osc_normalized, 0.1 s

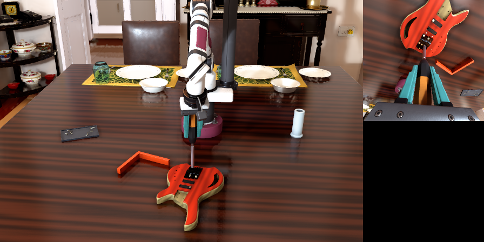R 369 -28 928, -33 -5 -94, 17 -98 0, 28. Camera 1430 4 1467, -90 -6 -42, -6 100 -1

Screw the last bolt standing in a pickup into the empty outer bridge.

[0.049, -0.004, 0.004, 0.000, 0.000, 0.000, 0.57]
